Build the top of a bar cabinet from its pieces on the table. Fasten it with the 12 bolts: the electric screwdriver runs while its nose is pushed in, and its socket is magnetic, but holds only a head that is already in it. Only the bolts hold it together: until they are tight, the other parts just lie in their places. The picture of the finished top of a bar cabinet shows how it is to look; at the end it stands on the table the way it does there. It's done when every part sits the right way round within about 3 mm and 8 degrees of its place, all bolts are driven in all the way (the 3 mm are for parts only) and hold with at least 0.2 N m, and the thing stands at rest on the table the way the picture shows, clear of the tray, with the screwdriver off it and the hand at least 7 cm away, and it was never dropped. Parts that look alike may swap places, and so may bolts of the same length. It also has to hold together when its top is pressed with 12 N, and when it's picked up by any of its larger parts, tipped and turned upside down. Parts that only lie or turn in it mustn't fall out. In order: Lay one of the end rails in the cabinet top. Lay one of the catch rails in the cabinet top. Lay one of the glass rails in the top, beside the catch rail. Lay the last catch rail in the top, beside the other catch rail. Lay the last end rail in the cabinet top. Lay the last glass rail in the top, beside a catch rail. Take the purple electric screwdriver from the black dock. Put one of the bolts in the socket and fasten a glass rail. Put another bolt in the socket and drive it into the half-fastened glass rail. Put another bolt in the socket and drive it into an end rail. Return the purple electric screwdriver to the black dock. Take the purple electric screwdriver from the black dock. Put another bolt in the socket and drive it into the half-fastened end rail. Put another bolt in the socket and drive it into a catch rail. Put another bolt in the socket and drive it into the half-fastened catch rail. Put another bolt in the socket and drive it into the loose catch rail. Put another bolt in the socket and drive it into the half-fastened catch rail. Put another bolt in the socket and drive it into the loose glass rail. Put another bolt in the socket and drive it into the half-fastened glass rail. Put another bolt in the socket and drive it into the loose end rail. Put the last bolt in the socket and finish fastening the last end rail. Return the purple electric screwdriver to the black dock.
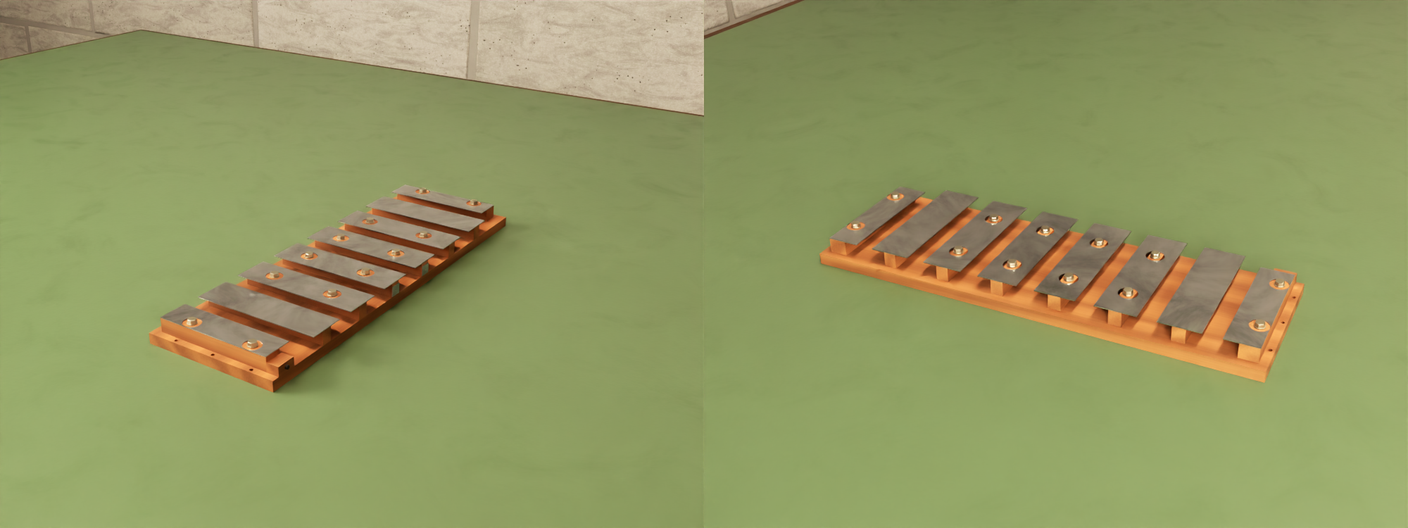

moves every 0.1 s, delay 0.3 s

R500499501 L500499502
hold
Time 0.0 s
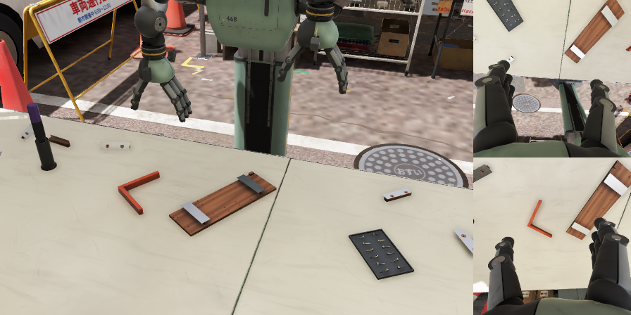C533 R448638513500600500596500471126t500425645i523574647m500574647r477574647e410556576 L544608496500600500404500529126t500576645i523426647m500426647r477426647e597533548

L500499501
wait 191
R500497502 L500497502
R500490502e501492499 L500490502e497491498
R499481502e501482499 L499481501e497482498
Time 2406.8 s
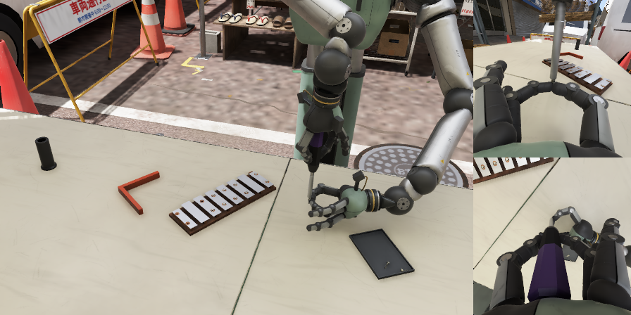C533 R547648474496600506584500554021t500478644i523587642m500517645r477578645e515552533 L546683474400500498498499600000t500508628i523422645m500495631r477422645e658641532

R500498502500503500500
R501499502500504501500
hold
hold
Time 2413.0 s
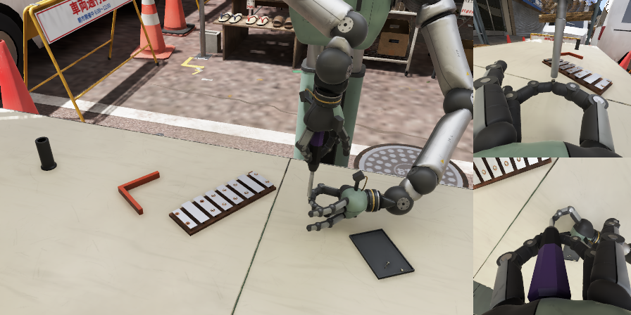C533 R547647474495600507587501550021t500478644i523587642m500517645r477578645e516552533 L546683474400500498498499600000t500508628i523422645m500495631r477422645e658641532

hold
hold
hold
hold
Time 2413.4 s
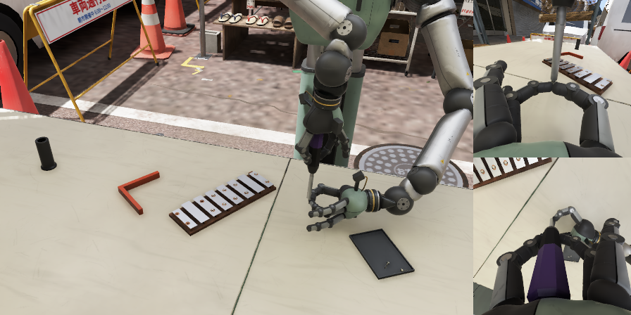C533 R547649474495600507587501550021t500478644i523587642m500517645r477578645e516553533 L546683474400500498498499600000t500508628i523422645m500495630r477422645e658641532

hold
hold
hold
Rt500524490
hold
hold
Lm500505497
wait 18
R500498502
R500497502
hold
hold
hold
hold
hold
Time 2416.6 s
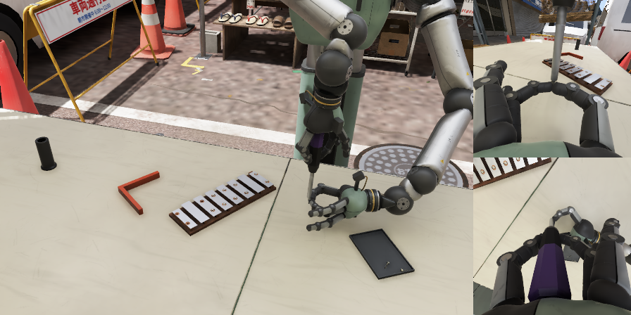C533 R547648474495600507587501550021t500478644i523587642m500517645r477578645e516552533 L546683474400500498498500600000t500508628i523422645m500495630r477422645e658641532

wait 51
Rt500524489
hold
hold
hold
hold
hold
hold
hold
hold
hold
hold
hold
hold
hold
hold
hold
R499497502
hold
R499496501500498500500
R499496501500496499500
R499496501500495499500
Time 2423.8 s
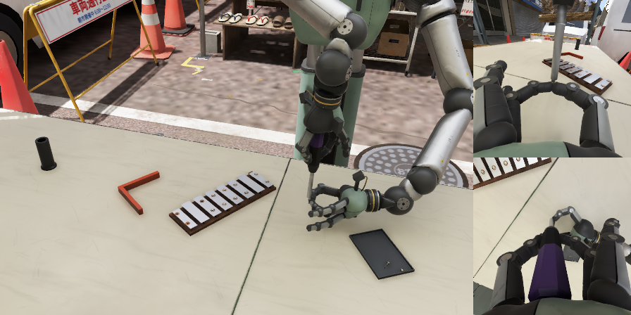C533 R547648474495600507587501550021t500478644i523587642m500517645r477578645e516552533 L546683474400500498498499600000t500508628i523422645m500495630r477422645e658641532

R499498501500495500500
R499498502499496500500
hold
R499498502
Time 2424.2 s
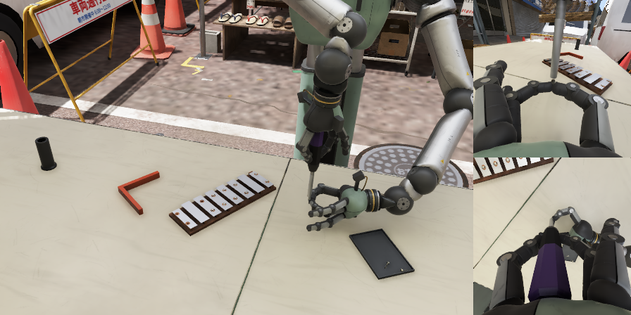C533 R547647474496600507583500556021t500478644i523587642m500517645r477578645e516552533 L546683474400500498498499600000t500508628i523422645m500495630r477422645e658641532

hold
hold
hold
hold
hold
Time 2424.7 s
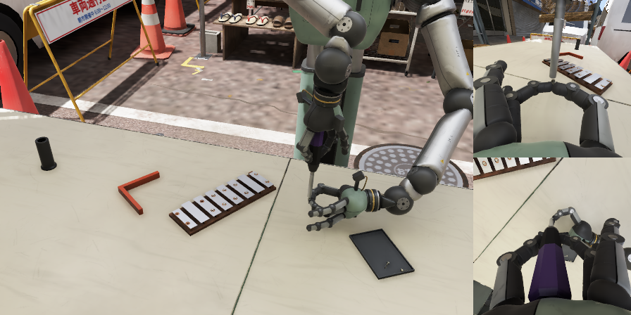C533 R547647474496600506582500557021t500478644i523587642m500517645r477578645e515551533 L546683474400500498498499600000t500508628i523422645m500495630r477422645e658641532

hold
hold
Lt500497499
hold
hold
Rm500467483
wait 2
Rt500523490m500466482
hold
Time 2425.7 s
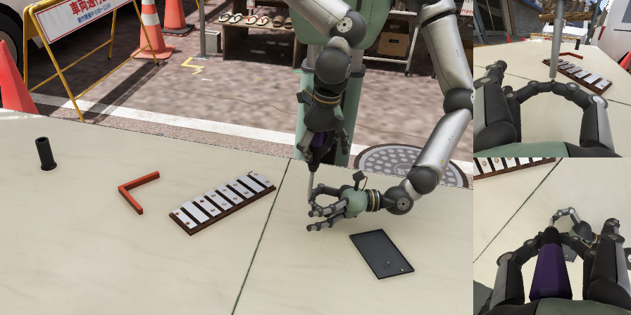C533 R547647474496600506582500557021t500479644i523587642m500518645r477578645e515551533 L546683474400500498498499600000t500508629i523422645m500494631r477422645e658641532

hold
hold
hold
hold
hold
Rm500466481
hold
hold
hold
hold
hold
hold
hold
hold
Lm500506496
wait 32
Rm500465480
hold
hold
hold
hold
hold
hold
hold
hold
hold
hold
hold
Rt500522491
hold
hold
hold
hold
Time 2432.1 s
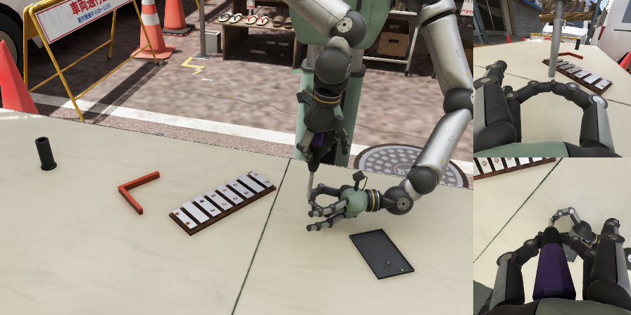C533 R547647474496600506582500557021t500479644i523587642m500518645r477578645e515551533 L546683474400500498498499600000t500508629i523422645m500494631r477422645e658641532

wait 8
R499498502501500500500
hold
R499499502501500499500
hold
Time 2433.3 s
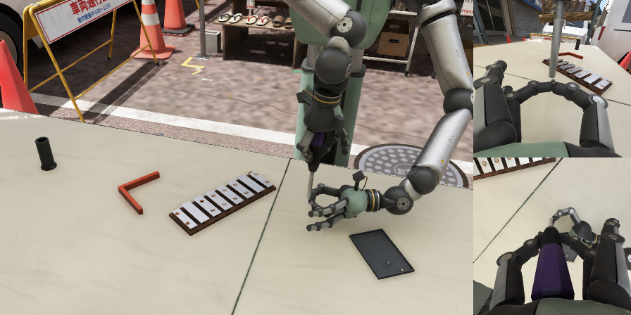C533 R547647474496600507582500557021t500479644i523587642m500518645r477578645e516551533 L546683474400500498498499600000t500508629i523422645m500494631r477422645e658641532

R498499502501500499500
R499498502
hold
hold
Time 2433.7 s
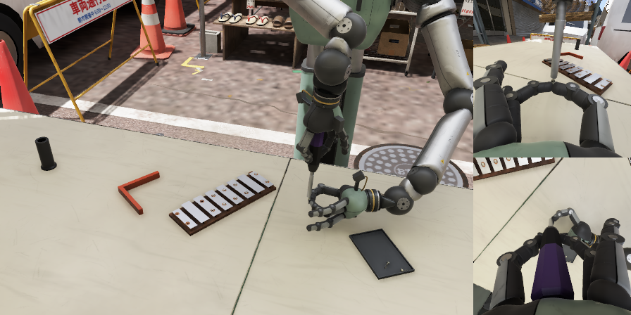C533 R547647474497600508582498557021t500479644i523587642m500518645r477578645e516552533 L546683474400500498498499600000t500508629i523422645m500494631r477422645e658641532

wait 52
R499499501
R499501501
R499502502
R499502502
R499501502m500465479
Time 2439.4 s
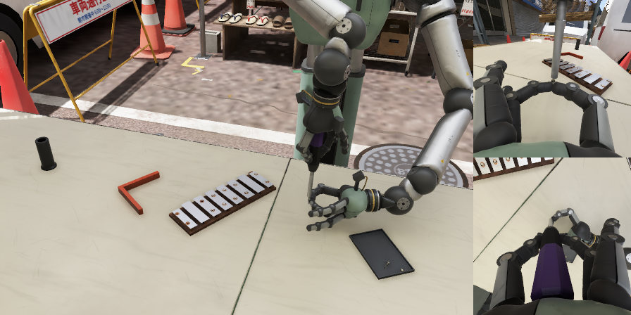C533 R547647474497600508582498557021t500479644i523587642m500517645r477578645e516552533 L546683474400500498498499600000t500508629i523422645m500494631r477422645e658641532

hold
hold
hold
hold
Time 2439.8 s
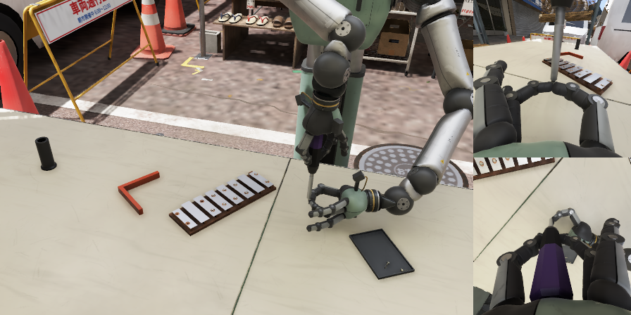C533 R547649474497600508582498557021t500478644i523587642m500517645r477578645e516553533 L546683474400500498498499600000t500508629i523422645m500494631r477422645e658641532

hold
hold
hold
hold
hold
Rm500466480
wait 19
R499499502
R499497502
hold
hold
R499498501
hold
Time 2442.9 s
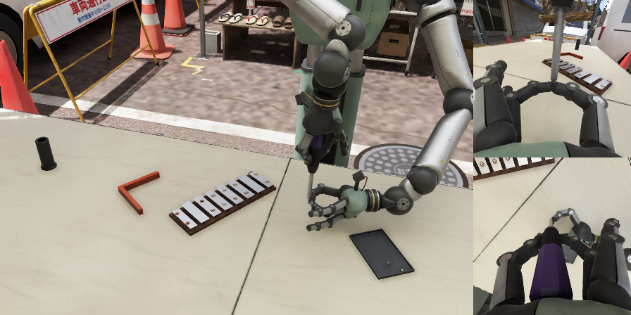C533 R547648474497600508582498557021t500478644i523587642m500517645r477578645e516553533 L546683474400500498498500600000t500508629i523422645m500494631r477422645e658641532

hold
hold
hold
hold
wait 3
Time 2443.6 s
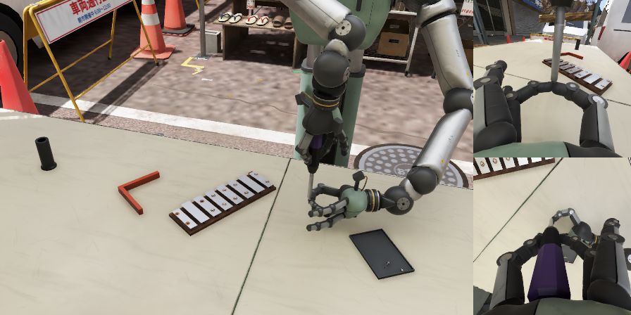C533 R547648474497600508582498557021t500478644i523587642m500517645r477578645e516553533 L546683474400500498498499600000t500508629i523422645m500494631r477422645e658641532

hold
R500497502
R500496503500501500500
R500496503500504500500
R500497502499507500500
R500499502499508501500
R500499502499507501500
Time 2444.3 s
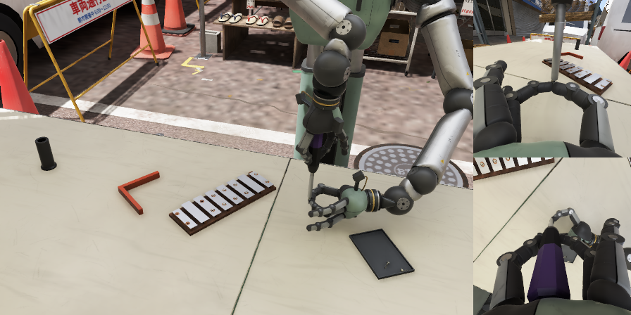C533 R547648474497600509582498557021t500478644i523587642m500517645r477578645e516552533 L546683474400500498498499600000t500508629i523422645m500494631r477422645e658641532

hold
R499498502500501500500
hold
R499499502
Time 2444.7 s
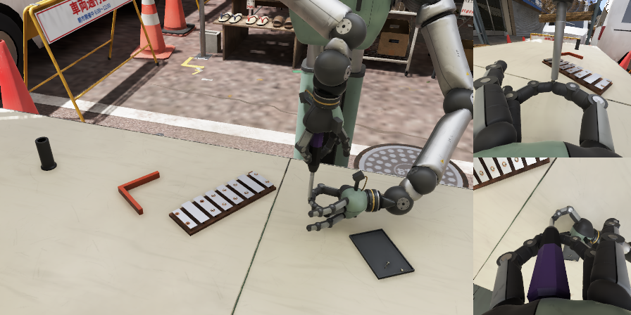C533 R547647474497600508588499547021t500478644i523587642m500517645r477578645e516553533 L546683474400500498498499600000t500508629i523422645m500494631r477422645e658641532

hold
hold
hold
hold
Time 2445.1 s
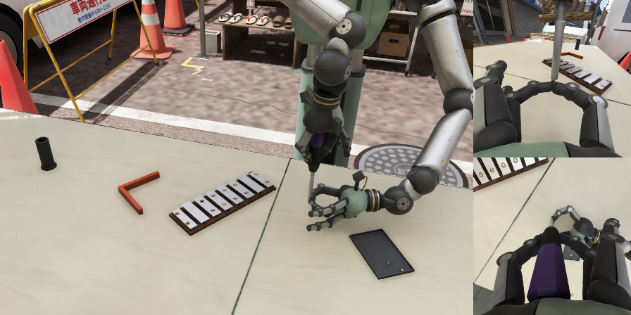C533 R547648474497600508588499547021t500478644i523587642m500517645r477578645e516553533 L546683474400500498498499600000t500508629i523422645m500494631r477422645e658641532

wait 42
Rt500523490
hold
R500497502
R500497502499500500500
R499497502499500501500
R499497502
R499497502
hold
R499498502499500500500
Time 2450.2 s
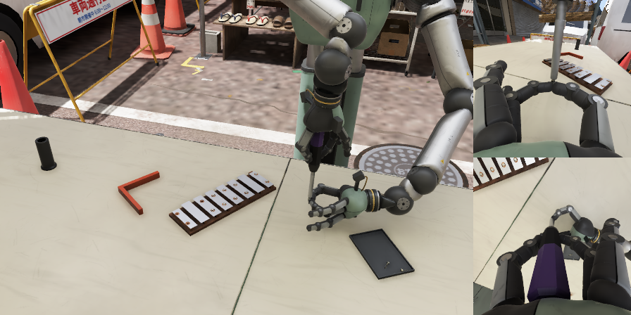C533 R547647474496600507588500547021t500478644i523587642m500517645r477578645e516553533 L546683474400500498498499600000t500508629i523422645m500494631r477422645e658641532

hold
hold
Rm500466481
hold
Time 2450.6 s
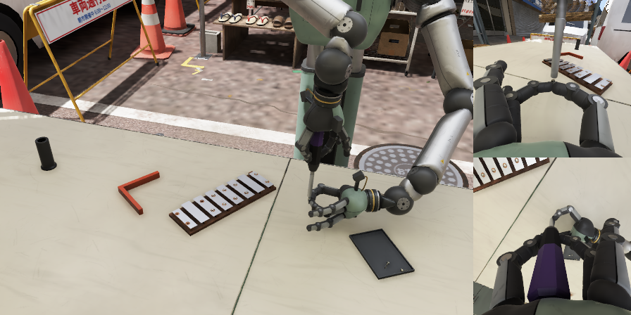C533 R547647474496600506588501547021t500478644i523587642m500517645r477578645e515552533 L546683474400500498498499600000t500508629i523422645m500494631r477422645e658641532

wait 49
R499500502
R499502502
R499503502
R499503502
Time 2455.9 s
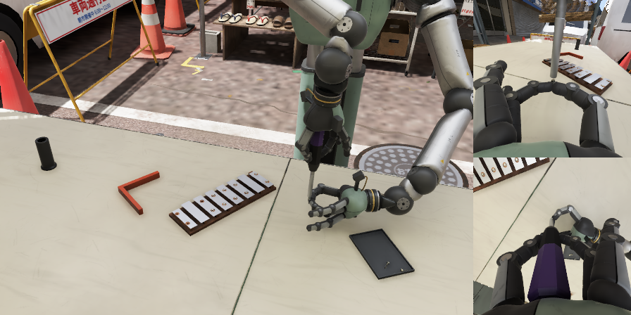C533 R547647474496600506588501547021t500478644i523587642m500517645r477578645e515552533 L546683474400500498498499600000t500508629i523422645m500494631r477422645e658641532

hold
hold
hold
hold
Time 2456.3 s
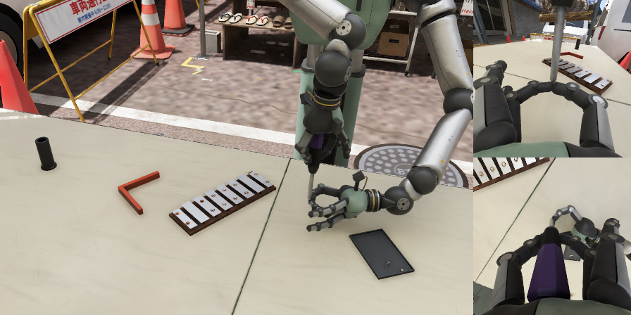C533 R547649474496600506588501547021t500478644i523587642m500517645r477578645e515553532 L546683474400500498498499600000t500508629i523422645m500494631r477422645e658641532

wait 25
R500498502
R500497502
hold
hold
hold
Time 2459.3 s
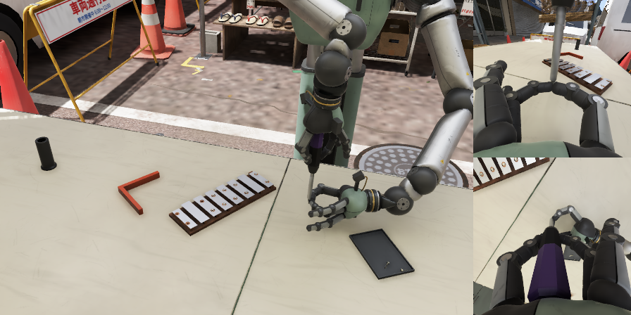C533 R547648474496600506588501547021t500478644i523587642m500517645r477578645e515553533 L546683474400500498498500600000t500508629i523422645m500494631r477422645e658641532

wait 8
R499497502
R500496502500499500500
R500496502500495500500
R499497501501490500500
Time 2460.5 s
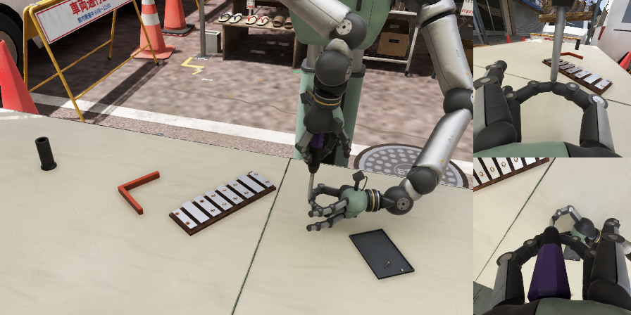C533 R547648474496600506588501547021t500478644i523587642m500517645r477578645e515553533 L546683474400500498498499600000t500508629i523422645m500494631r477422645e658641532

R498497501501488500500
R499498502500489499500
R499498502500493499500
hold
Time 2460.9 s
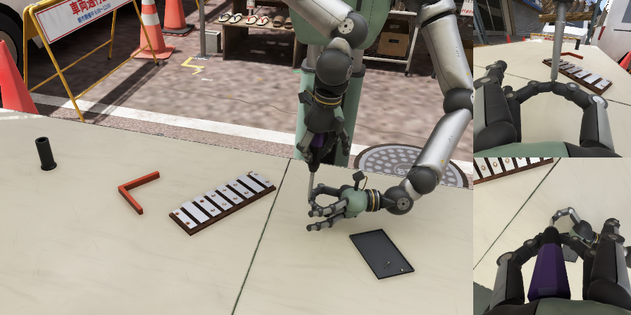C533 R547648474495600507583500556021t500478644i523587642m500517645r477578645e516552533 L546683474400500498498499600000t500508629i523422645m500494631r477422645e658641532

R499498502
hold
hold
hold
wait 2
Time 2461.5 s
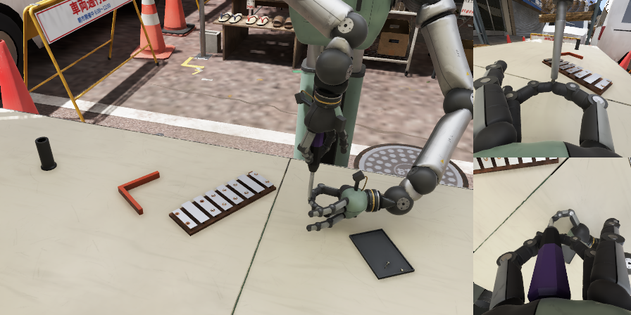C533 R547647474495600507578499563021t500478644i523587642m500517645r477578645e516551533 L546683474400500498498499600000t500508629i523422645m500494631r477422645e658641532

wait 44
Rm500467482
hold
hold
R499499502
R500500502
R499501502
R499502502
hold
hold
R499499502
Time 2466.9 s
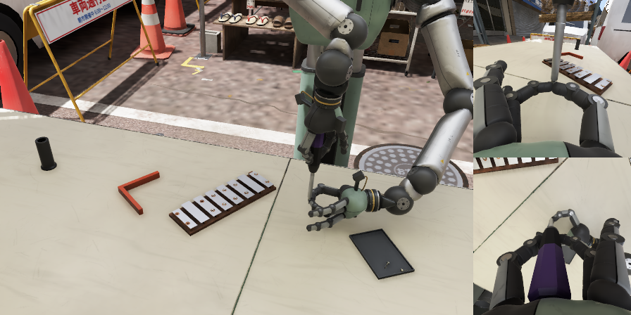C533 R547648474495600507578499562021t500478644i523587642m500517645r477578645e516552533 L546683474400500498498499600000t500508629i523422645m500494631r477422645e658641532

hold
hold
hold
hold
hold
hold
hold
hold
hold
hold
hold
hold
hold
hold
hold
hold
hold
hold
hold
hold
hold
hold
Rt500524490
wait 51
L503499501500500499500
L508499501500500498500
L516497497501500493500
L523493491502500486500
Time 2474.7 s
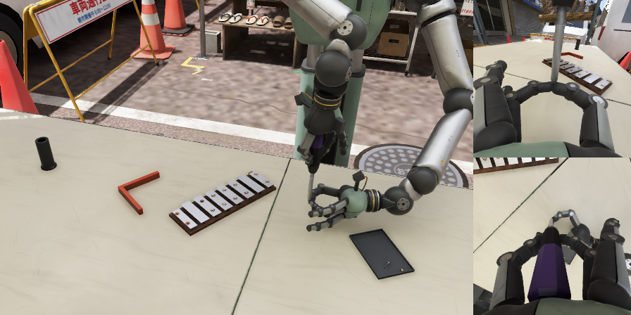C533 R547649474495600507578499563021t500478644i523587642m500517645r477578645e516552533 L547683474400500498498499600000t500508629i523422645m500494631r477422645e658641532

L529494483503499476500
L530499477505499467500
R499498502 L530503473506498461500
L529506471506497458500
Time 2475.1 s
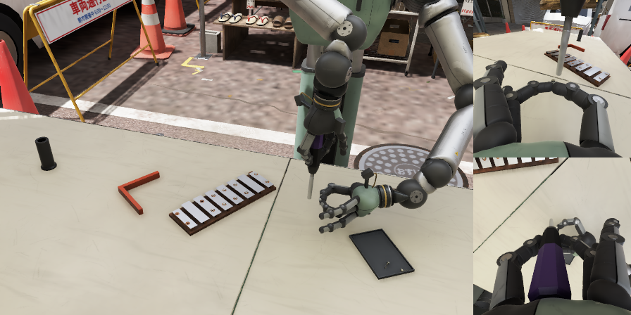C533 R547649474495600507578499563021t500478644i523587642m500517645r477578645e516552533 L556682469402521498497496600000t500508629i523422645m500495631r477422645e668634530

L528507471505495457500
L528507472504495456500
L527509474503495458500e442460463
L524510475502495461500m500506496
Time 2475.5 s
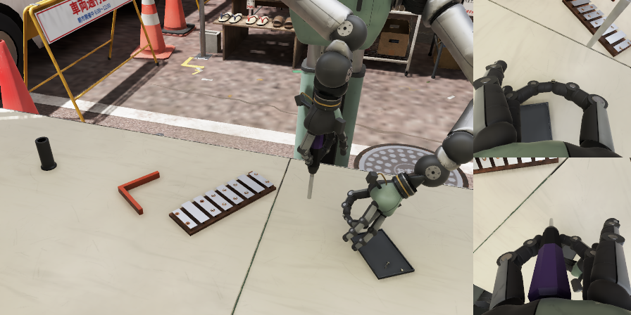C533 R547649474495600507578499562021t500478644i523587642m500517645r477578645e516552533 L570686457432573498487491599000t500508629i523422645m500495631r477422645e665617515

L519512480501495468500
L513515487500496476500
L509517493499498486500t500497498
L504516498499500494500
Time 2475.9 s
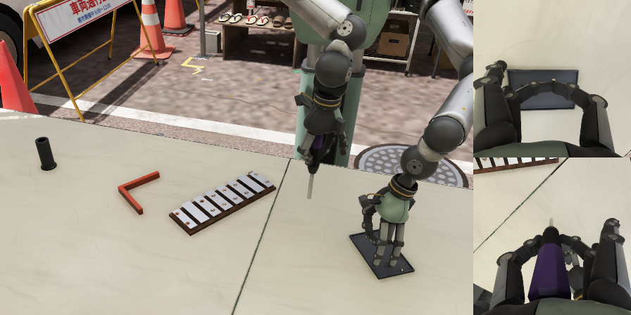C533 R547649474495600507578499563021t500478644i523587642m500517645r477578645e516552533 L583692445480598499476496597000t500508628i523422645m500496629r477422645e640603503

L502514501500500498500
L500510503500500499500
L499506503
hold
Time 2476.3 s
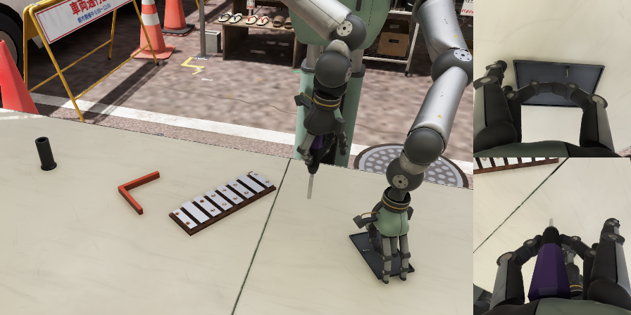C533 R547649474495600507578499563021t500478644i523587642m500517645r477578645e516552533 L586699443493600499474499596000t500507628i523422645m500496629r477422645e627603502

R499499500500499500500
R500499500
R500499501
L500503504
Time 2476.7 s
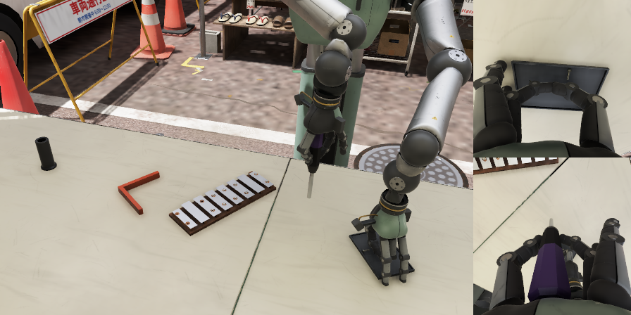C533 R547649474495600507578499563021t500478644i523587642m500517645r477578645e516552533 L586699443495600497473502596000t500507628i523422645m500496629r477422645e627604503

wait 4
L500504504
L499505505
L500499502500500500500
L501498502502501501500
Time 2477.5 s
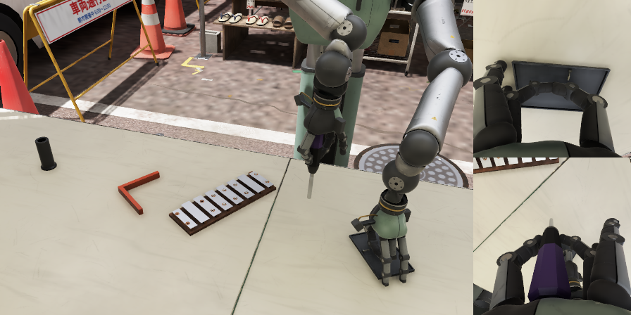C533 R547649474495600507577499563021t500478644i523587642m500517645r477578645e516552533 L586700442495600497473502596000t500507628i523422645m500496629r477422645e627604503

L500499503503501502500
hold
hold
hold
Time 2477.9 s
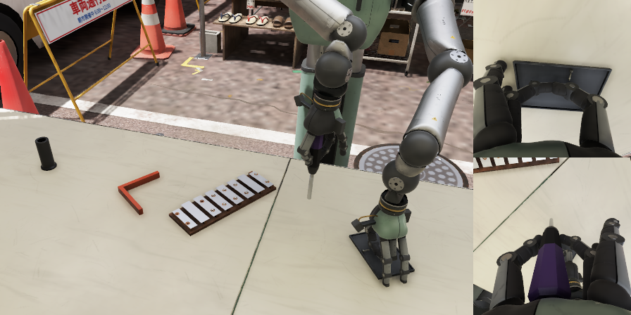C533 R547649474495600507578499563021t500478644i523587642m500517645r477578645e516552533 L586699442496600497473502596000t500507628i523422645m500496629r477422645e627604503

hold
hold
hold
hold
L500499504502501501500t500498499i500497499m500503498r500498499
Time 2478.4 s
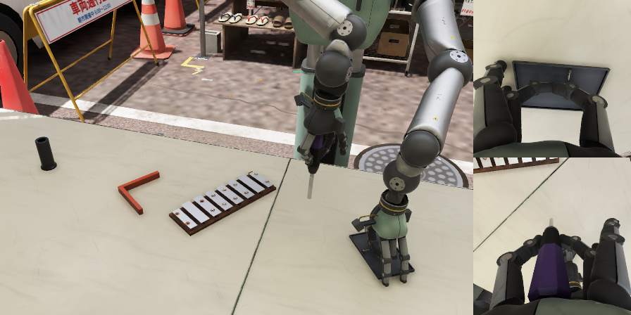C533 R547649474495600507578499563021t500478644i523587642m500517645r477578645e516552533 L586699442495600497473501596000t500507628i523422645m500496629r477421644e627604503

Lt500501500i500488494m500499500r500492496
Lt500504501i500481489m500494501r500488493
L500500503500500501500t500505501i500482488m500493501r500485491
L500499503i500488491r500485490
Li500492493
Lr500492494
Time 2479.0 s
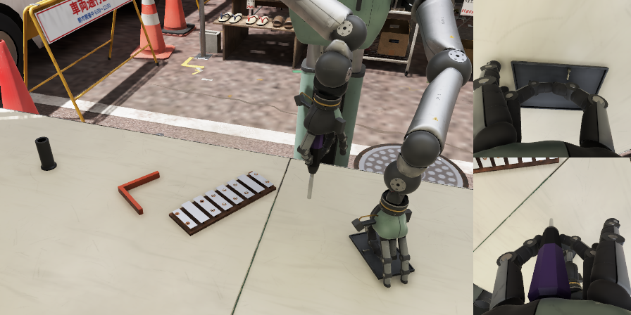C533 R547649474495600507577499563021t500478644i523587642m500517645r477578645e516552533 L586700443494600499474500596000t500509628i523408637m500493630r477412640e627604503

hold
L500496502i500499499
L500493502
L500489502
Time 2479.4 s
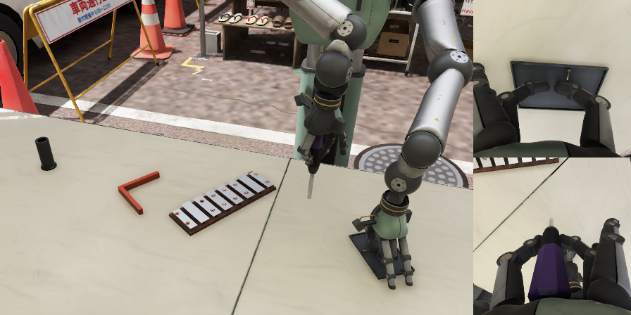C533 R547649474495600507577499563021t500478644i523587642m500517645r477578645e516552533 L586700443494600499474500596005t500512629i523398629m500489630r477398630e627604503

L499484503
L499481503
L500480503
L501482502
